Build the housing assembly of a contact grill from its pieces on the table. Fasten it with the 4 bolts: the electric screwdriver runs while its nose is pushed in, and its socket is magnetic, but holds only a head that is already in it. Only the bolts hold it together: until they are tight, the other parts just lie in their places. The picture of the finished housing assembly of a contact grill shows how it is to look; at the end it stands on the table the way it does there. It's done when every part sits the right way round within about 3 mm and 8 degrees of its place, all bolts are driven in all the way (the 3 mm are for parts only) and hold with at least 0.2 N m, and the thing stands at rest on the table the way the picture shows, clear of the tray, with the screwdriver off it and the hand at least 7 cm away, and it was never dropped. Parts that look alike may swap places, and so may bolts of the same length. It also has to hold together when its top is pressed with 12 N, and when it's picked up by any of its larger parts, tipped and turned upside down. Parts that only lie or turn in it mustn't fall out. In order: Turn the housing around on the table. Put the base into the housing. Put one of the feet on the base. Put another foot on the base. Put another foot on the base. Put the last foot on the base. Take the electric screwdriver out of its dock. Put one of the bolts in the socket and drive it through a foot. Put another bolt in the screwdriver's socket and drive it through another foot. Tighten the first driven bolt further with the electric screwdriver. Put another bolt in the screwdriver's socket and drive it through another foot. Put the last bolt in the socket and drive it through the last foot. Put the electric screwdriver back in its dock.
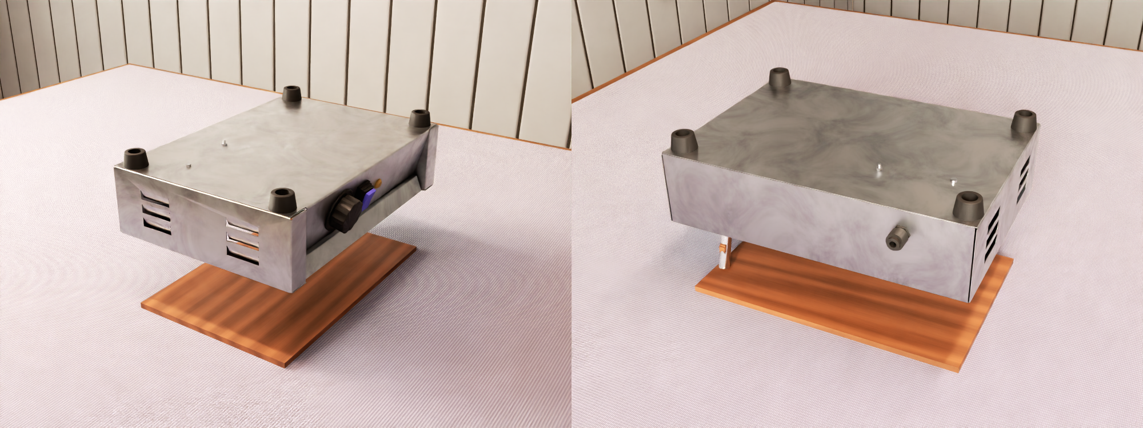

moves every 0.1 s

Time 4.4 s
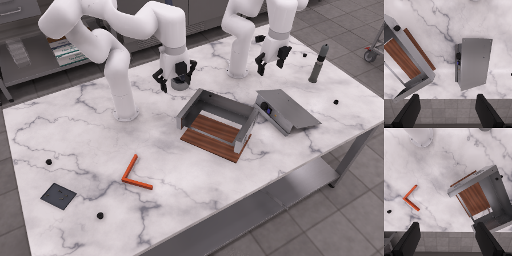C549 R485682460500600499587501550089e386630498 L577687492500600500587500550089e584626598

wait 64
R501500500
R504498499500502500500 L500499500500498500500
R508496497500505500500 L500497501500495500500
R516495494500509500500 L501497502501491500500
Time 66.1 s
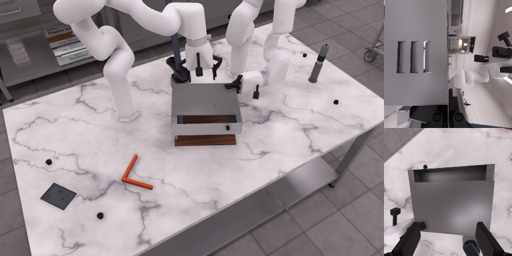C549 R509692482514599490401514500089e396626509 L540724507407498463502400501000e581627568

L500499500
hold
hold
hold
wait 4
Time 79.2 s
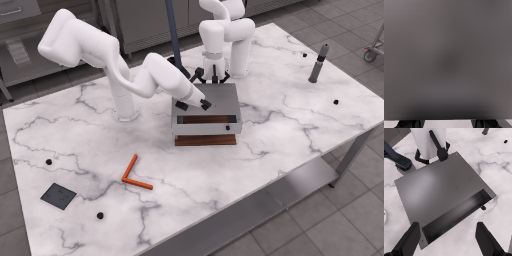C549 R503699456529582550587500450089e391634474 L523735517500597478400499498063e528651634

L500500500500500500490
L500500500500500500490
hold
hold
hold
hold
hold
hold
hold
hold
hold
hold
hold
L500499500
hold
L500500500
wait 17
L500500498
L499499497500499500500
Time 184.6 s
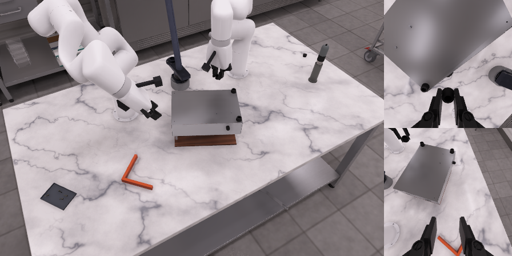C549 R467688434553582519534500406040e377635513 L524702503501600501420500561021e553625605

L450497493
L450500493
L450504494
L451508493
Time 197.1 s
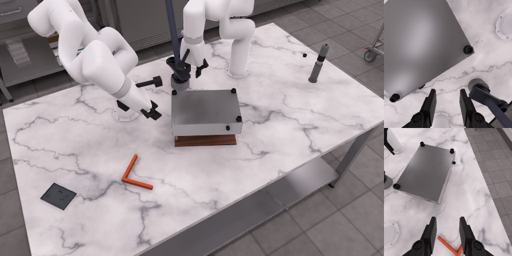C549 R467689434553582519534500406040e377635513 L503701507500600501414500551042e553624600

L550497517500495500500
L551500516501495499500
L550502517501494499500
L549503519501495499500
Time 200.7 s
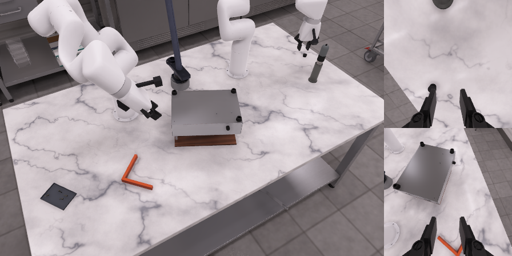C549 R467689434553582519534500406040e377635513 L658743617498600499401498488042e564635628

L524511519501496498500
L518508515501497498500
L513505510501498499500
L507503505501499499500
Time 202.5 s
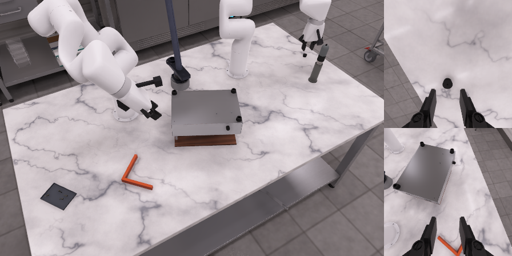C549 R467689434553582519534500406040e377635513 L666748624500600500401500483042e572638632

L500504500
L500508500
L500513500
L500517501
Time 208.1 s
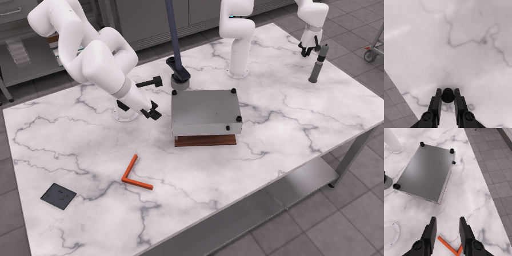C549 R467688434553582519534500406040e377635513 L666757624499600500402499483023e577642635

R506496503503500499500 L495494496498499502500
R514493506506499498500 L490486491496500503500
R522490510509499497496 L484478486494500505500
R531489515512498496500 L478471481492500507500
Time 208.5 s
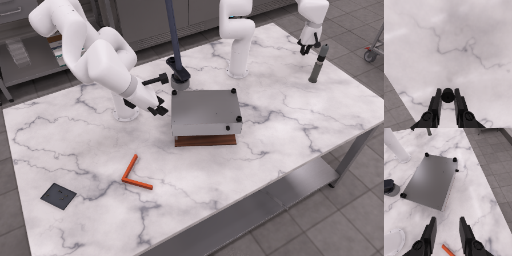C549 R474685438556578528535509407038e379633509 L661750619494600493402493482023e572640634

R538488517514498495500 L474468477490500509500
R543490520515498495500 L471467476489499510500
R544493521515498495500 L469468478490499509500
R545496521515498495500 L467469478490500509500
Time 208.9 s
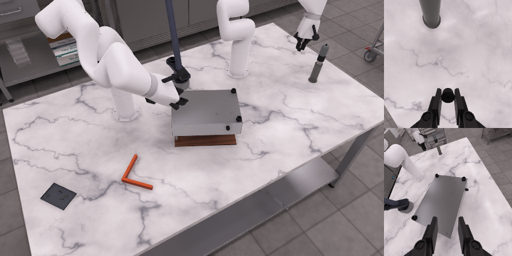C549 R490682445559568544538524411036e386629501 L650738611484597481403481483023e561637632

R546497522514498495500 L465469476490500509500
R546497521514498495500 L465470475490500509500
R546498520514499496500 L466471473490500509500
R546499520514499496500 L466472471490499509500
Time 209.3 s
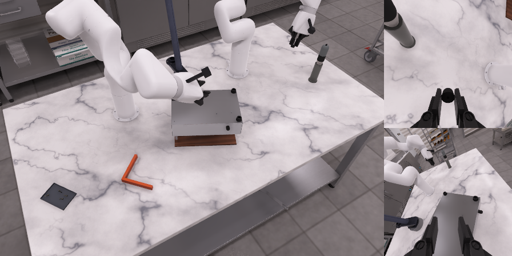C549 R512680456560552560543542420036e400625494 L634724598473590467407467486023e550639632

R544498518513499496500 L466473468490500509500
R544498519513499495500 L468473468490500509500
R545499521514499495500 L470474469490500508500e486512508
R546500522514498496500 L470473469490499508500
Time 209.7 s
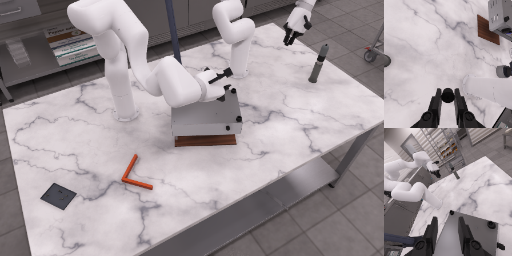C549 R531680465561536571547555431036e420623493 L620712585464581455411456491023e541643634

R545499523514498496500 L470474467491499508500
R544499522515499496500 L471474465491500508500
R545500524515499496500e552513511 L472475464490500508500
R545499525515499496500 L472476463489500508500
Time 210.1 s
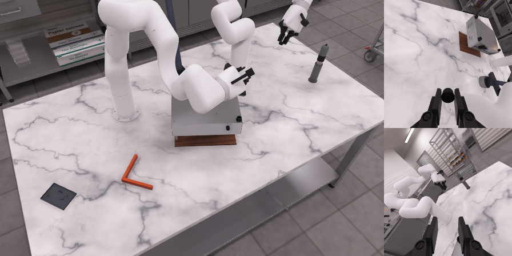C549 R551679476560518578552566445036e443626498 L608702569456571445416446497023e535648636

R543499524515498496500 L472478464490499508500
R537500519515499497500 L473478463490499508500
R530500517513499498500 L475477461490499508500
R522499511509500498500 L477477458489500509500
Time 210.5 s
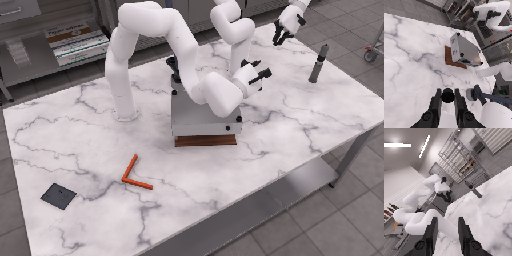C549 R565679484558501581555573460036e458633499 L597692553449557436423437504023e532651638

R513500506506500498500 L480477458489500508500
R506500503 L480477456490499508500
L482477455490498508500
L483480455489499508500
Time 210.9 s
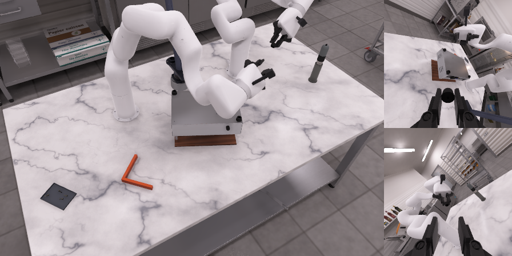C549 R568679486558497581556574462036e460635499 L590682534444542428430430513023e537652640

L484484454488499508500
L484487454488498508500e527498507
R500500500 L484488454489498509500
L483491455489498509500
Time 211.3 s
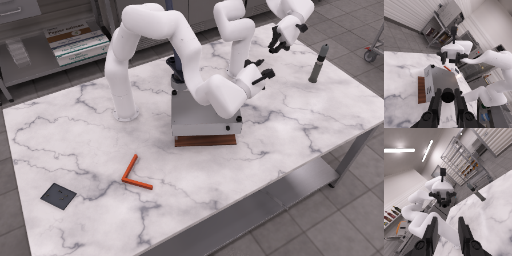C549 R568679486558497581556574462036e460635499 L584677516441526424438425523023e549650642

L484495458488498508500
L485500465490498507500
L488502473492498506500
L492503481494499505500
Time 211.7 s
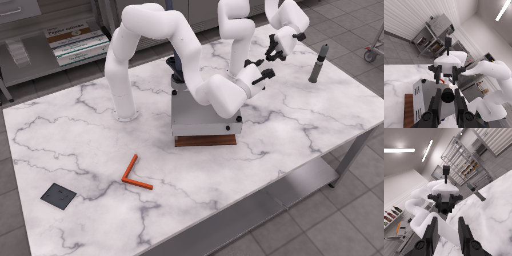C549 R568679486558497581556574462036e460635499 L577677500440507420445423534023e564645640

L494503487496499503500
L498502493
hold
hold
L500499500
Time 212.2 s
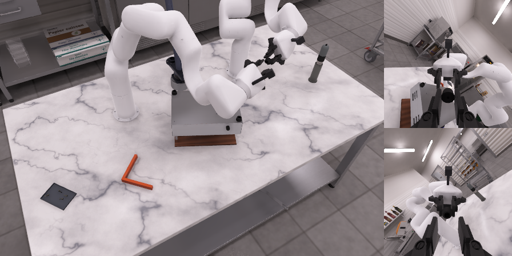C549 R568679486558497581556574462036e460635499 L577677498441504419447423535023e569644638

hold
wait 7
R501500501
R502500503
R504500506
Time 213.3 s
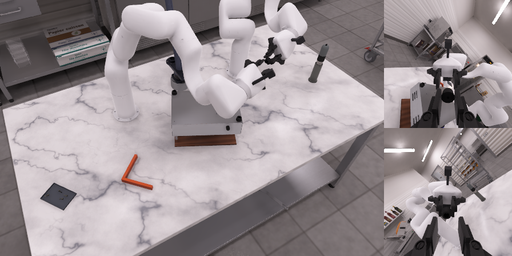C549 R568679486559497581556574462036e460635499 L577677498441504419447423535023e569644638

R507500509
R508499511
R508500512
R506499511e501500507
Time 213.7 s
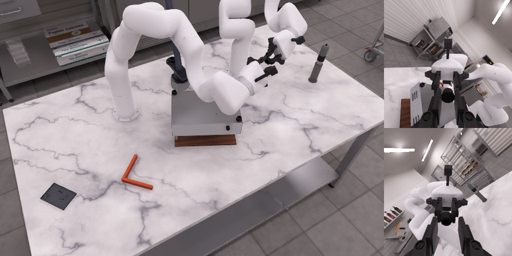C549 R571679490558497581556574462036e460635500 L577677498441504419447423536023e569644638

R504499510
R503499505
hold
hold
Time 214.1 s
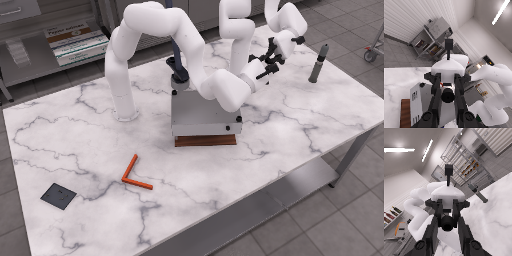C549 R573678493558497581556574462036e461635502 L577677498441504419447423536023e569644638

R500500501500500500464
hold
R500500501
hold
hold
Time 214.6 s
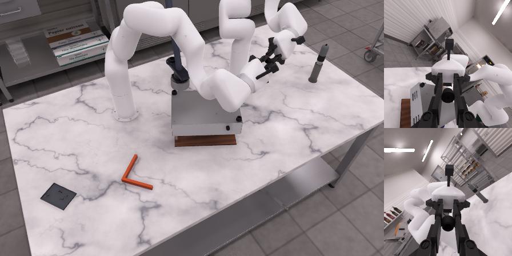C549 R572678493559497581556574462022e460635502 L577677498441504419446423535023e569644638

hold
hold
hold
hold
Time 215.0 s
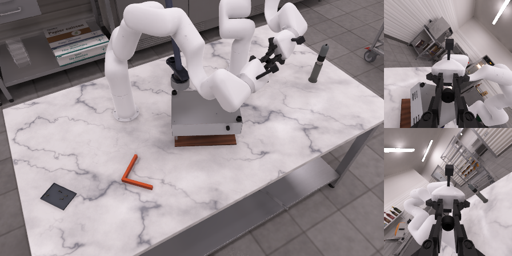C549 R572678493559497581556574462021e460635502 L577677498441504419446423535023e568644638

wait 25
L499500499500500500519
hold
hold
hold
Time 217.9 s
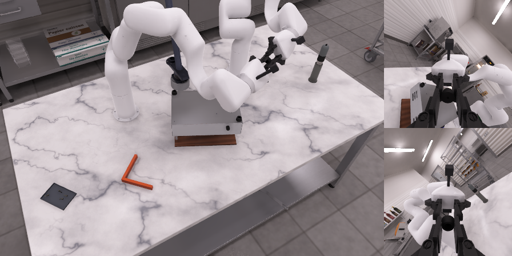C549 R572678493559497581556574462021e460635502 L577677498441504419447423535034e569644638

hold
hold
L501500500
L503500502501499499500
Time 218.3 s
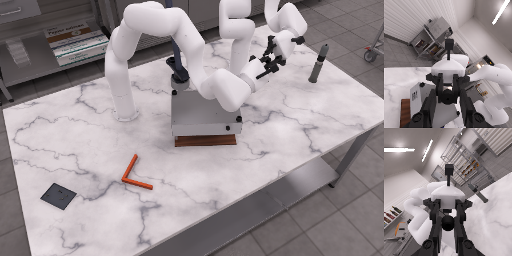C549 R573678493558497581556574462021e460635502 L577677498441504419446423535042e569644638

L507500506502496498500
R497501498499499501500 L513501512504493496500
R493502495497498502500 L520502518506491493500
R487503492494497504500 L525502521508489492500
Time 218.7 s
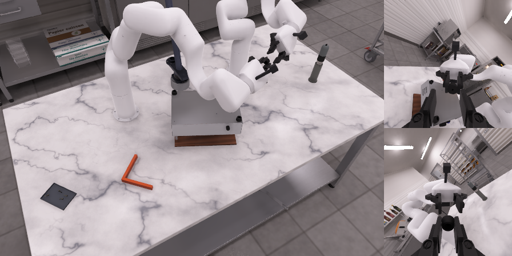C549 R570679492557501582555574461021e460635502 L583678504451514414437426523042e558648642

R480504490490495506500 L529502524509487491522
R474505488488493508500 L529505524510487492500
R470506486486491509500 L531505525510487492500
R468508485485491509500 L530507524510488493500
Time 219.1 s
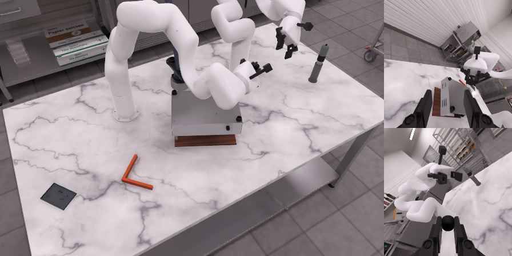C549 R561681487549519585552573454021e456632500 L594680513469529410428431503055e538654643

R466510486485491508500e492496500 L532506524511487493500
R466512487485492508500 L532505523511487494500
R466513488485491508500 L533504523511487494500
R465512487484491507500 L533505523512487495500
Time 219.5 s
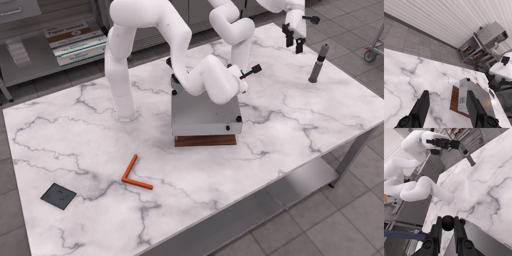C549 R546686481536542583550567445021e452630500 L608682524490546412424439477064e525655636

R464512487484491507500e488494502 L532505524512487495500
R464512488484491506500 L531506525512487496500
R464513488484491506500 L532506526513487496500
R465513488484492506500 L531506525513487497500
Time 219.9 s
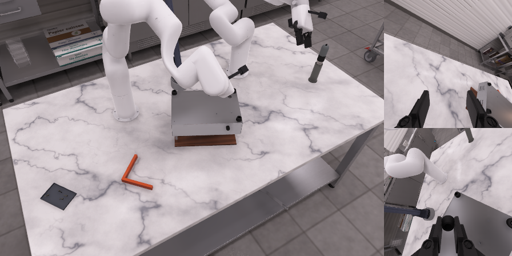C549 R529692474520565573552556436021e444627500 L624685536512563423428452450064e519651626

R466513489484492505500 L531507525513487498500
R465513487483492504500 L531509524512487498500
R462514486483491504500 L531509524512487498500
R462514486483491503500e446498475 L531510524513486499500
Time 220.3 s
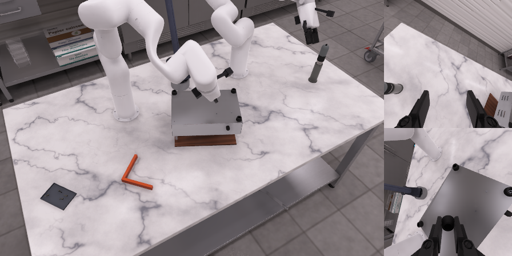C549 R513698468508581557558543431021e427623495 L637689547526575439439464429064e519644616

R464514487483491503500 L531508523513486500500
R466513487483492502500 L531509521513487501500
R468512489483492502500 L530510520512487501500
R469514488483492501500 L528511520512487502500
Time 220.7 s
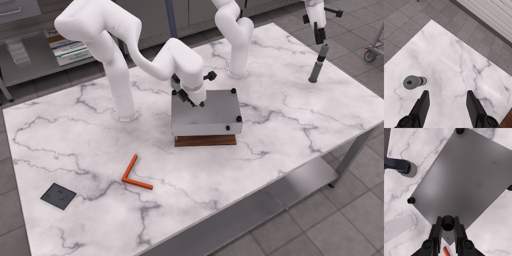C549 R499703462501593536566527429021e407625488 L650693557534585460455477413064e525635605

R470516489483491501500e463510498 L526510519512487502500
R470517490483492500500 L524510518513487503500
R473515491483492500500 L522510517512487503500
R477514492484492500500 L519510515511488503500
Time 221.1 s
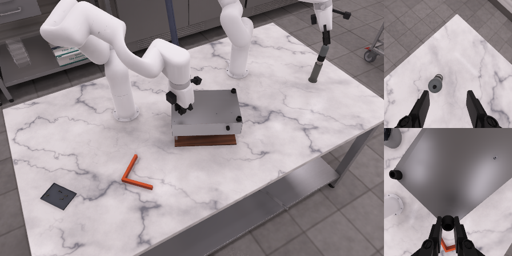C549 R488709458499599516573512433021e391629488 L659697564535591480471490405064e534628595

R481513492486493499500 L516509513509490503500
R487510494490495499500 L510506509506493502500
R491506497493497500500 L505503506504495501500
R496502499497499500500 L501502502
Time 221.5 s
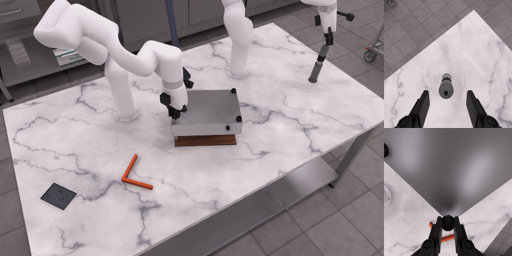C549 R482714455499600499578500438021e383632491 L664700569533594494483499401064e540625590

L501500500501499500500
L500500500
hold
hold
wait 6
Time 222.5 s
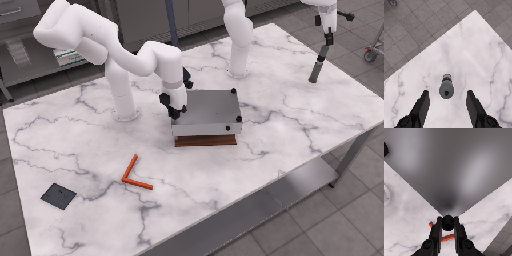C549 R482714455500600499578500438021e383632491 L664700569533594494484500401064e540625590

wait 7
R500502500
R499504499
R499505498
R499505497
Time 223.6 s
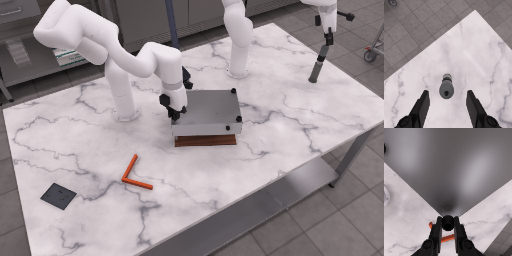C549 R482715454500600499578500438021e383632491 L664700569533594494484500401064e540625590

R499506498
R499506499
R500505499
R500504499
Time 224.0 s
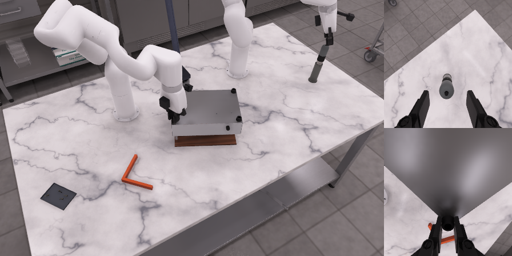C549 R481717454500600500578500438021e384632491 L664700569533594494484500401064e540625590

R499504500
R499503500
R500502500
R500502500
